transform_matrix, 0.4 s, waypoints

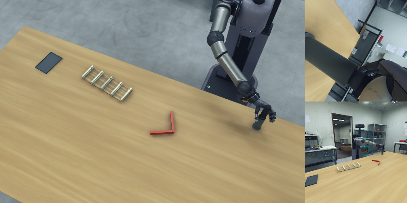R 602 246 118, 78 41 -47, -50 87 -7, 60, tips 13 3 104, 17 76 105, 3 76 105, -11 76 102. Base. Camera 1543 66 1552, -48 -23 -85, -42 91 -1
matrix: -0.382 -0.497 0.779 0.602 -0.286 0.865 0.411 0.246 -0.879 -0.066 -0.473 0.118; gripper: 0.060; thumb: 0.013 0.003 0.104; index: 0.017 0.076 0.105; middle: 0.003 0.076 0.105; ring: -0.011 0.076 0.102
base: 0.000 0.000 0.000

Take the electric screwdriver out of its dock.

matrix: -0.381 -0.495 0.781 0.608 -0.285 0.866 0.410 0.249 -0.880 -0.066 -0.471 0.119; gripper: 0.061; index: 0.017 0.077 0.105; ring: -0.011 0.075 0.102
